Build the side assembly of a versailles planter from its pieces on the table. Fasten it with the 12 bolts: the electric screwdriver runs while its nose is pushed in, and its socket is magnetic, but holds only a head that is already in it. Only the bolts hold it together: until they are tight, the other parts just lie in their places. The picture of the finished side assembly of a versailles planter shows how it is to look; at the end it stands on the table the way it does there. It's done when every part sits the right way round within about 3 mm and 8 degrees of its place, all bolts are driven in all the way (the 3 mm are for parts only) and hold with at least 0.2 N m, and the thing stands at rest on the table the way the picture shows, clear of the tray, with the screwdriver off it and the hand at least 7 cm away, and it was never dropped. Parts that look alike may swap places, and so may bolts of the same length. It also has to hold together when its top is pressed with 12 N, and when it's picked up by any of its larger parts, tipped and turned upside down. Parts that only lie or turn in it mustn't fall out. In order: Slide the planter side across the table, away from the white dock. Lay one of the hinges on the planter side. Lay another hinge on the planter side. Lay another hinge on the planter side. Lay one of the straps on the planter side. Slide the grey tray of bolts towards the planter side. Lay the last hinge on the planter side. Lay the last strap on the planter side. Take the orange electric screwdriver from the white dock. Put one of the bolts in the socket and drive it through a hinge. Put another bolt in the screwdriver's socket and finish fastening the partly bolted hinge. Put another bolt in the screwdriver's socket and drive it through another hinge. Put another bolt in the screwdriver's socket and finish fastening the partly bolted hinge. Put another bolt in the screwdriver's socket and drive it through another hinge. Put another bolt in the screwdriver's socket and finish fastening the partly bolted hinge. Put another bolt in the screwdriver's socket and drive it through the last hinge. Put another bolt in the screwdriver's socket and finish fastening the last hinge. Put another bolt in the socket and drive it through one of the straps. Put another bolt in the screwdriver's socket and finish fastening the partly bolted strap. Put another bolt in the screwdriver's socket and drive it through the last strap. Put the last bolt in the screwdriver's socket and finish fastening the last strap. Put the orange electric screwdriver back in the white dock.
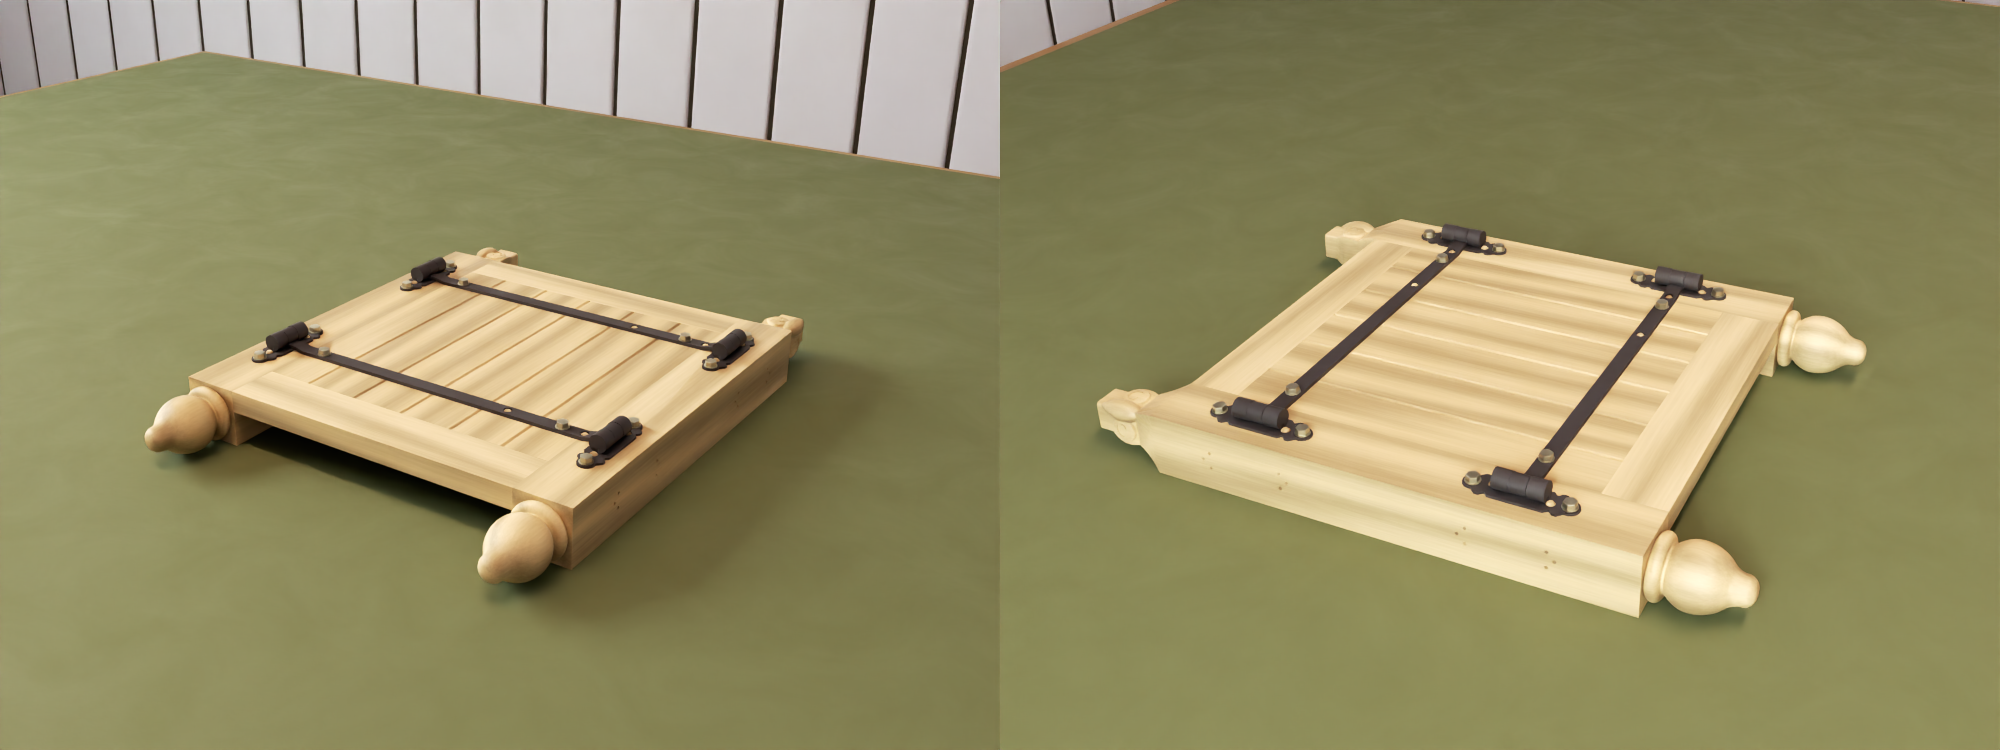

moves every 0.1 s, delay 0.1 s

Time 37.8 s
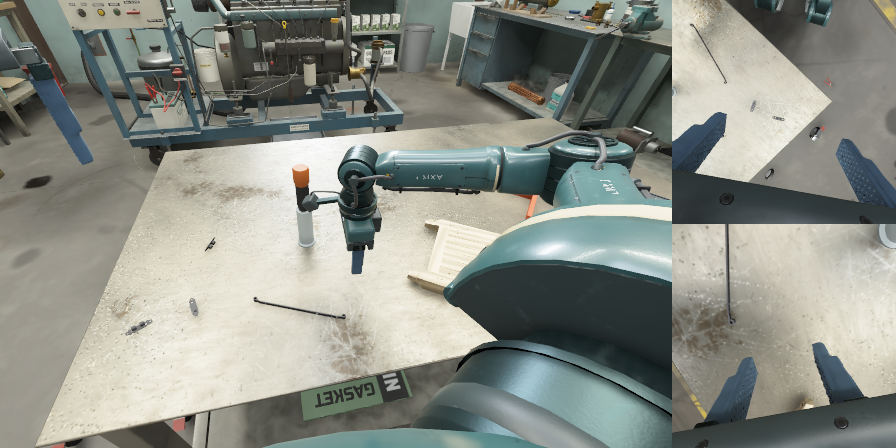C541 R508620361501600500489500599057e582552333 L427536307499600500423499436110e398511247 E460541

B516504559
B513503548
B509502532
B504501515
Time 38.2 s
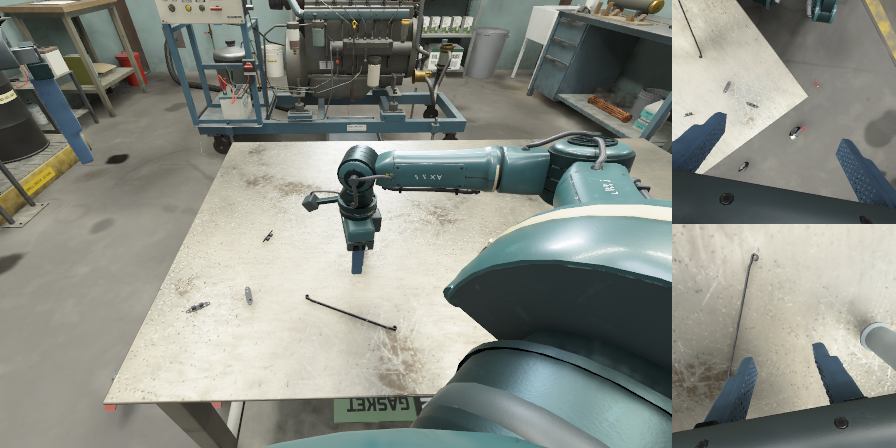C541 R509620361501600500489500599057e580552335 L428536307499600500423500436110e398511246 E460541

B502500511
B505499522
B511499539
B516499554
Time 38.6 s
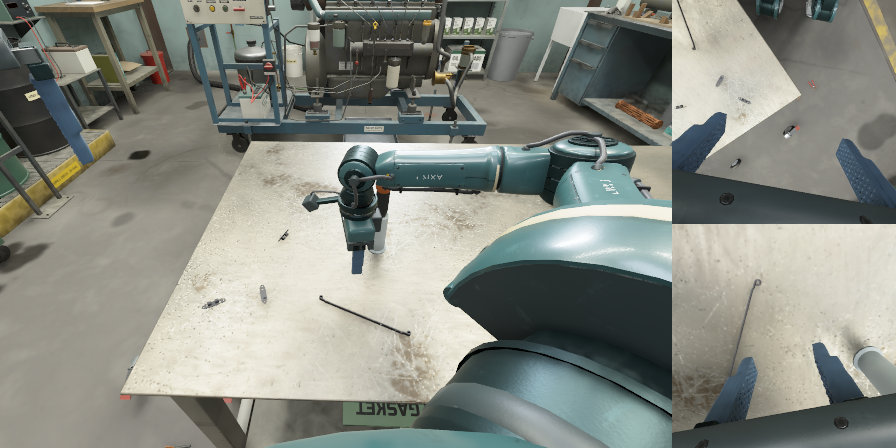C541 R508620362501600500489500599057e579552335 L428536307499600500423499436110e397511247 E460541

B519498564
B519498567
B519498565
B516499557
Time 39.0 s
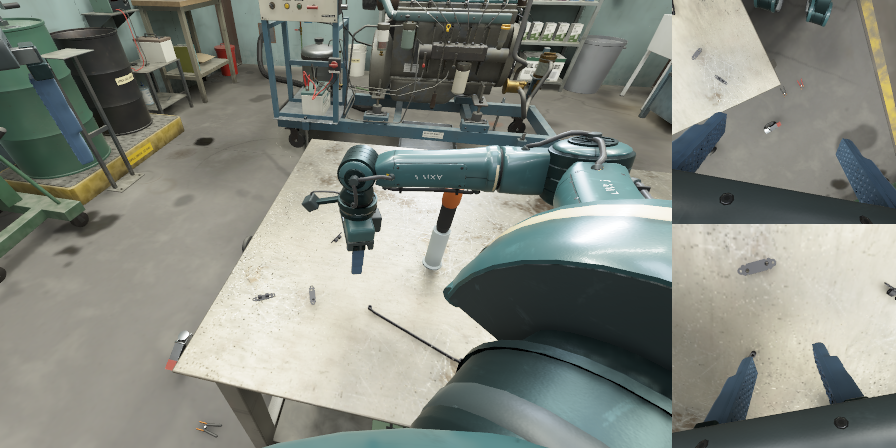C541 R508620361501600500489500599057e581552333 L427536307499600500423499436110e397511247 E460541

B513499545
B508499529
hold
hold
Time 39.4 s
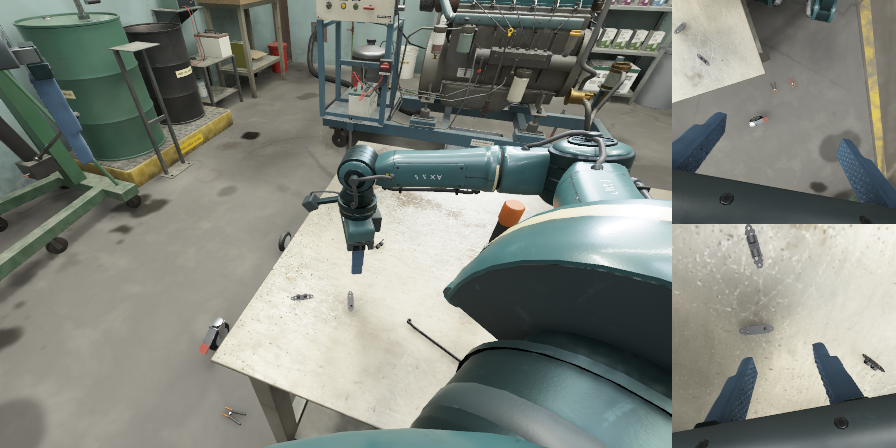C541 R508620361501600500489500599057e578552336 L428536307499600500423500436110e397511245 E460541

hold
hold
hold
hold
